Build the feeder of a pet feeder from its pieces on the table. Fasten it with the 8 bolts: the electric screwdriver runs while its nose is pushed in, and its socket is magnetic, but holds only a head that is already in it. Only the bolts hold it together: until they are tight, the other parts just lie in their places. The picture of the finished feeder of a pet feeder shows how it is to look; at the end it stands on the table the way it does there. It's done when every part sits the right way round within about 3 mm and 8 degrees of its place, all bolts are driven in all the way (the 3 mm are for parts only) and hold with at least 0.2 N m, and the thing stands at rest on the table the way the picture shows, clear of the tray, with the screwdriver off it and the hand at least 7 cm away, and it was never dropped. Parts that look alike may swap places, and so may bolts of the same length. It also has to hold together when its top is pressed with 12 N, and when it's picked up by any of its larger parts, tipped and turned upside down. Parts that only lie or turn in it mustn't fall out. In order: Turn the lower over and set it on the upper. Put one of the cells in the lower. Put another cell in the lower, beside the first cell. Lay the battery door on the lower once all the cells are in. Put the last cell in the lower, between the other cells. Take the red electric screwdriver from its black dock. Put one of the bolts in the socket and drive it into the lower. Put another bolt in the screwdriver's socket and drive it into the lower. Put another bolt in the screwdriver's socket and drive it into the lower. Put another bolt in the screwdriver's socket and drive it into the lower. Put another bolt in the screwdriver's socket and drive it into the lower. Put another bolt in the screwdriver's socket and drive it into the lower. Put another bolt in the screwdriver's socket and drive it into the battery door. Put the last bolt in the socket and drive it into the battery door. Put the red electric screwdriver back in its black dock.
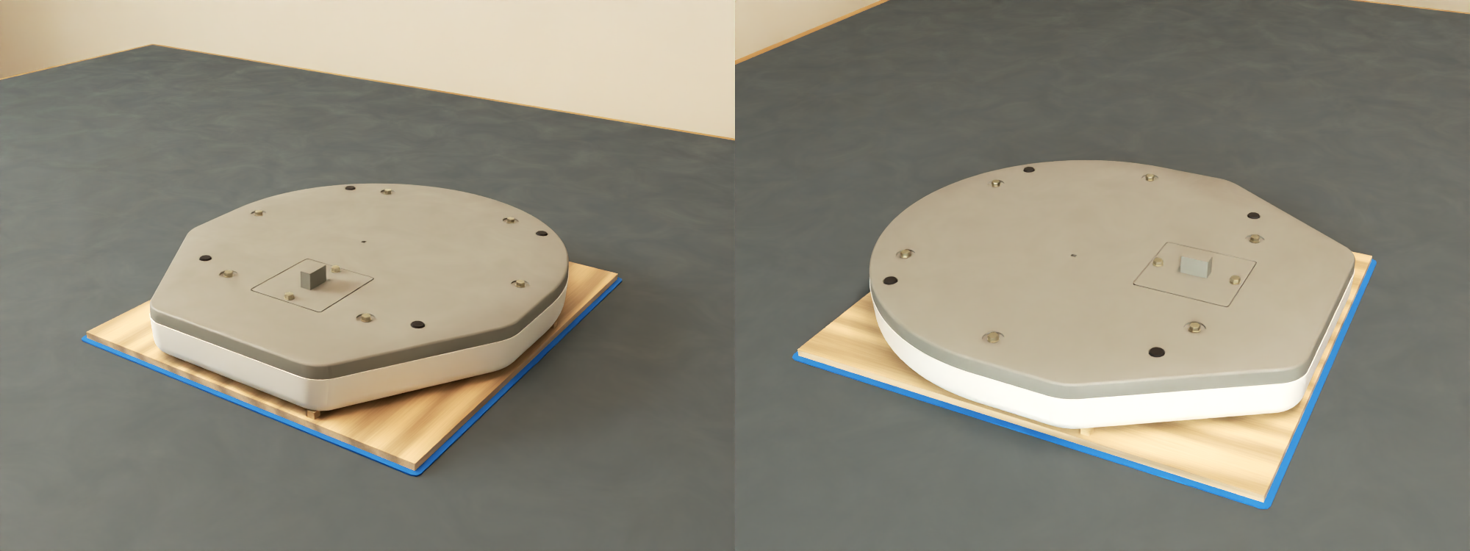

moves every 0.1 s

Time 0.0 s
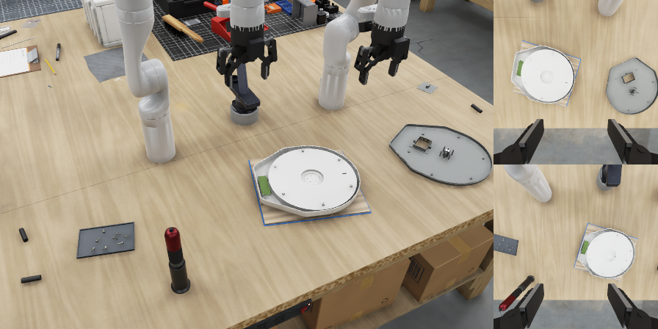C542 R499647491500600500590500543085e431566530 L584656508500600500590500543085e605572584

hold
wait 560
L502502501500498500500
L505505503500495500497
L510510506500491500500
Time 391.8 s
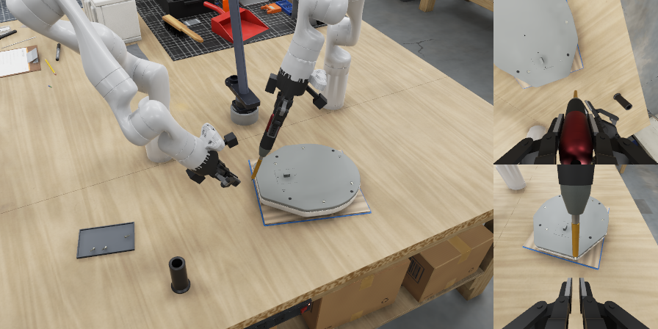C542 R488706467554580526544500410010e396591476 L516674480470594486487481403034e568577561

R456493483494498509500 L531498521502500495500
R453503483491498512500 L537502526503500494500
R452510484490498514500 L541503528503500493500
R452513485490498514500 L543504530504500493500
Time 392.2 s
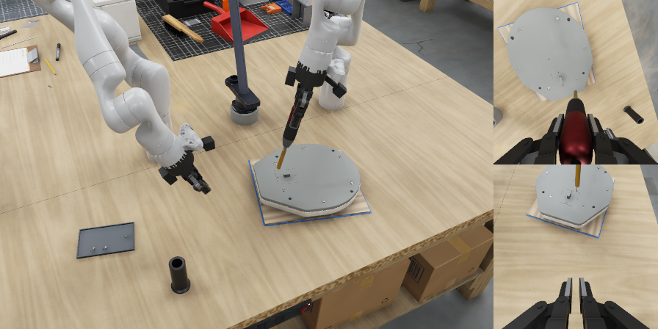C542 R469708460539590517546496411010e398582488 L532675491479597489486486402034e571573570

R451513484491498515500 L544504529504500493500
R451512484491497515500 L544504530504500493500
R452512485490497515500 L542505530503500493500
R451511486490497515500 L542504529503499493500
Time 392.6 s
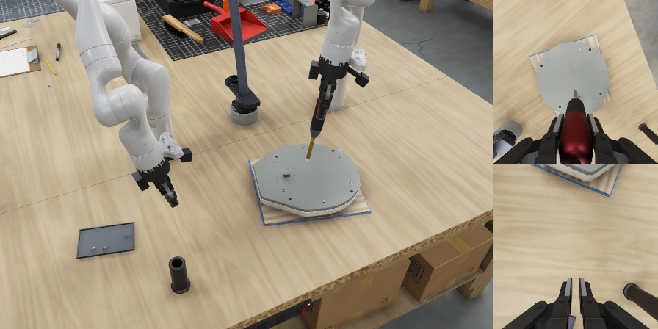C542 R448713454520598505550494414010e402578494 L550677503489599493485492402034e575569579

R451510485491497516500 L541505529504499493500
R450509483491498516500 L542505530504500492500
R450509483491498516500 L538508529503500493500
R451509483491497516500 L529516522502500495500
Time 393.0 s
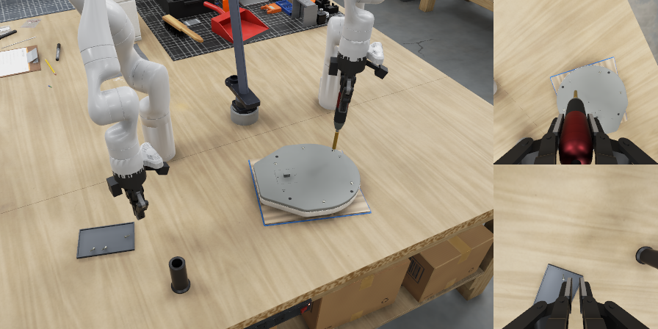C542 R427717447498600494554496416010e408576497 L567680515498600498485497401034e577568587

R453509484491497515500 L520520514502500496500
R458508485492498514500 L509518508
R463507487493498513500 L502511503
R469507489494498512500 L500506501
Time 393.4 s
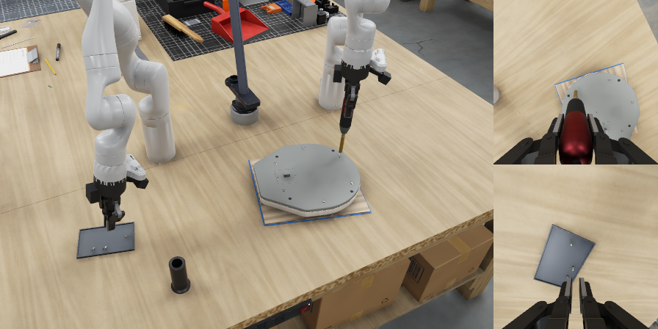C542 R410721442480597484558498418010e414576494 L571687518501600499485499401034e577568587

R474508492495498510500 L500502500
R478509493496499508500
R479509494496499507500e526506484
R484509495497499506500
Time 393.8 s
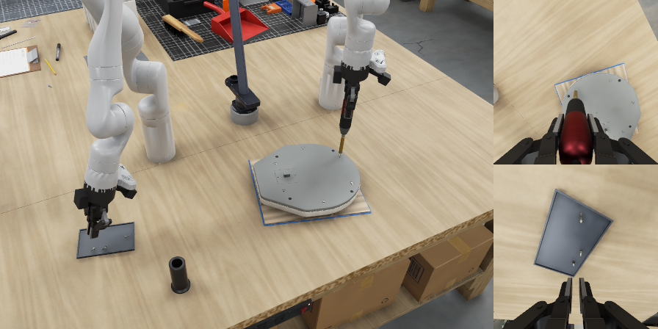C542 R400725439470593478559500419010e422577488 L571688518501600499485499401034e577568586

R491508497498499504500
R495509498
R496509499499500502500
R497508498499500502500
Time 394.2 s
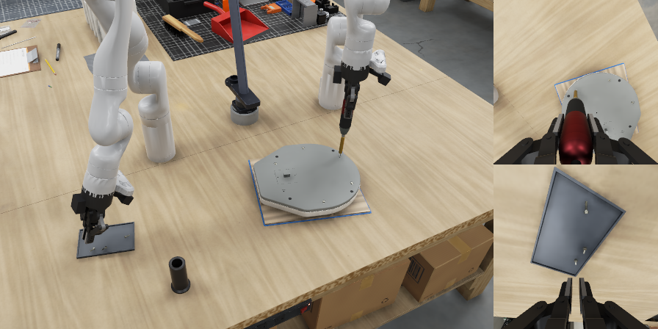C542 R397728438467592476559500420010e429580482 L571688518501600499485499401034e577568586

R497508499499499502500
R496508498
R497510500500500501500
R499511499
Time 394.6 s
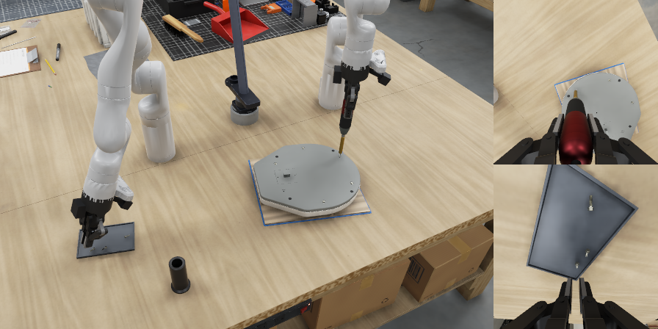C542 R396732437466591476560501420010e434583477 L571688518501600499485499401034e577568586

R500510499e498507489
hold
hold
hold
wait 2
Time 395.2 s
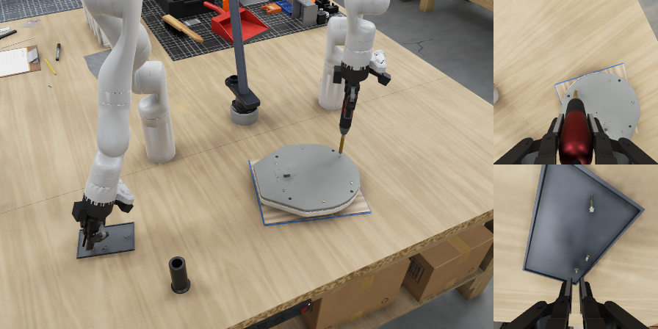C542 R396734437466591476560501420010e433585474 L571688518501600499485499401034e577568586

hold
hold
hold
hold
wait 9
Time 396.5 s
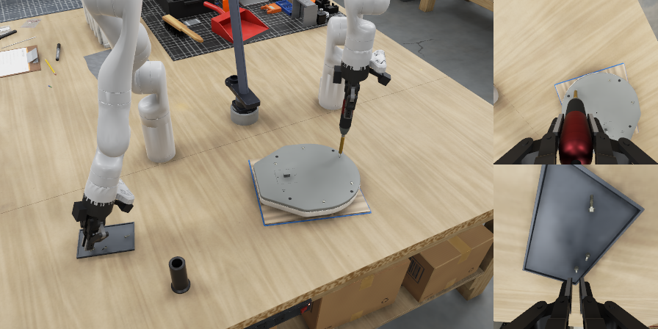C542 R396734437466591476560501420010e433585475 L571688518501600499485499401034e577568586

hold
hold
hold
hold
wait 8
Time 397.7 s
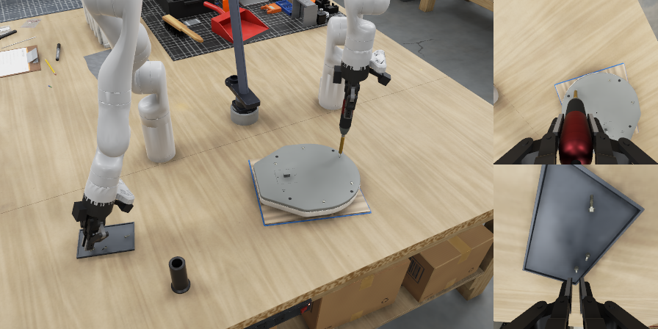C542 R396734437466591476560501420010e433585475 L571688518501600499485499401034e577568586

R500504501 L500500499
R500508501499500500500 L499502498
R499510500 L499503498
R499507498499500500490 L499502499
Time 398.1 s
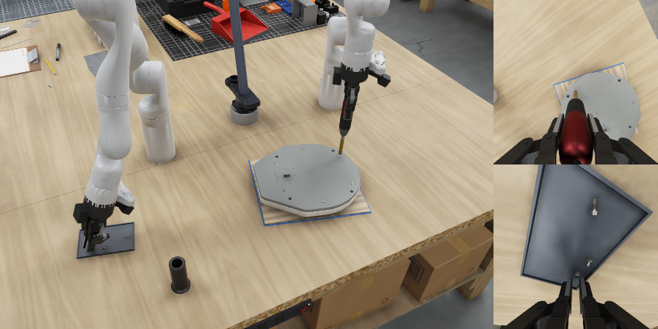C542 R396736437466590475560500420010e429587472 L570689518501600499485499401034e577568585

R500505499 L500501500
L500501500
L500501500
hold
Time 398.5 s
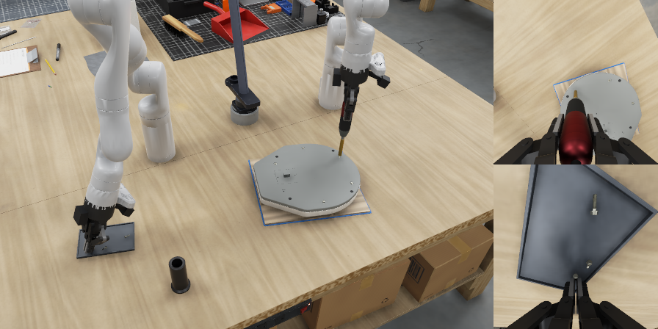C542 R396738437466590475560500420002e427588471 L570690518501600499485499401034e577568585

hold
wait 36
R500499500
R500495500 L500500500
R500490500e512492510 L501501500
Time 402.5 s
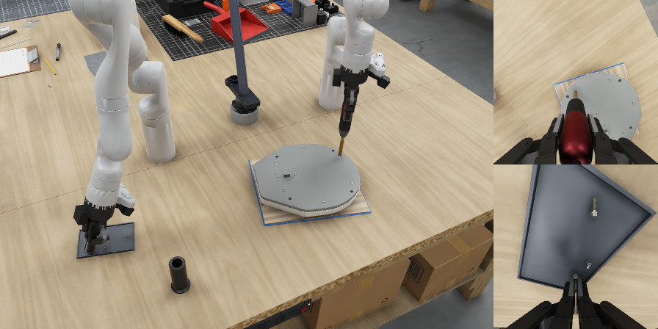C542 R396737437466591475560500420002e428587472 L570690518501600499485499401034e577568585

R500489501e516493510
R502493502 L500500500
R503494501501500500500e518497506
R503494500501500499500e520497506 L500500500
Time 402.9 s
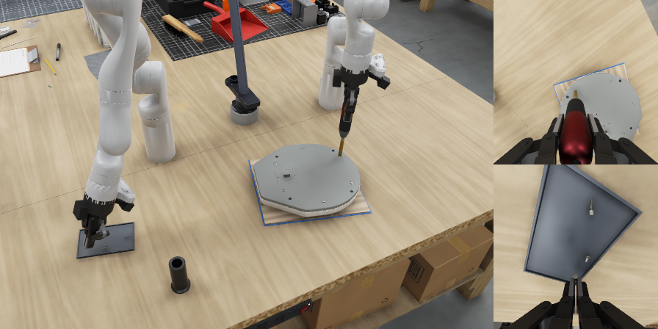C542 R397733438466591475560501420002e434585475 L571690518501600499485499401034e577568584

R503494500 L500500500
R502495502 L500500500
R503494501e503495507
R503494501500500499500e500495507 L500500500
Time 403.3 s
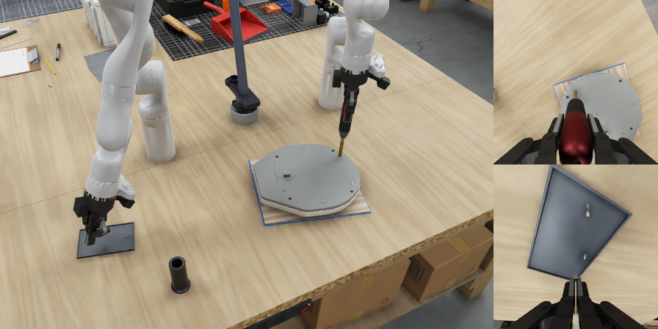C542 R398731438467591475560500420002e439583478 L571690518501600499485499401034e577568584

R503495501e498495507
R503496501501500499500e491495507 L500500500
R503494500501501499500
R504495501
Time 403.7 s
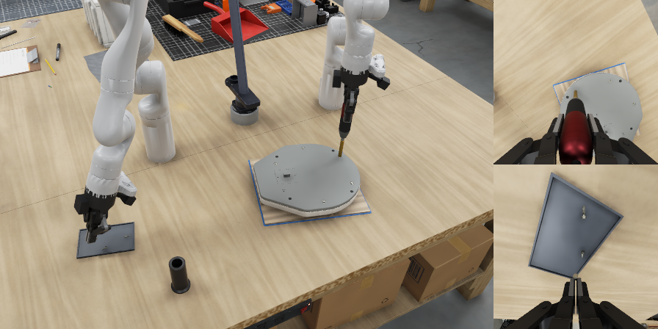C542 R399728438468592476559499420002e435581481 L571691518501600499485499401034e577568584

R505495503501500498500 L500501500
R512494505502500496500
R520494507503501495500 L500502500
R525494508503501494500 L500503500
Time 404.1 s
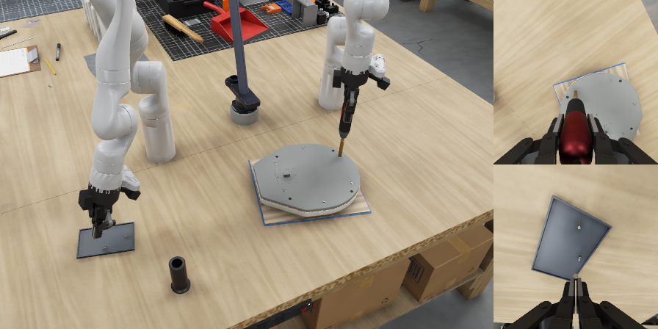C542 R404726440472593478559499419002e428578487 L571691517501600499485500401034e577568584

R525495508504502493500
R530495510505502491500 L500504500
R537497512506502490500
R543497513506502488500 L500504500
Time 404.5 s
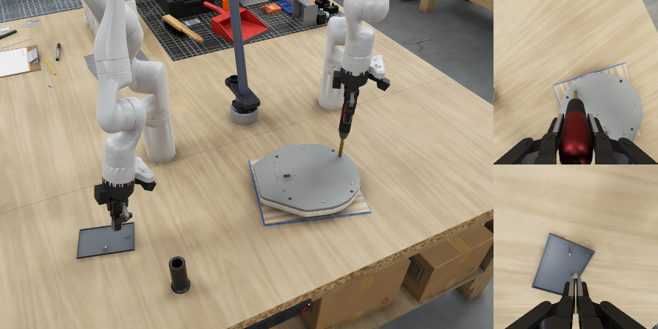C542 R417723444483597484557497418002e421576491 L571691517501600500485500401034e577568583

R547496514507502487500
R550495516508502486500 L499504500
R552495517508503486500
R552495519509503486500
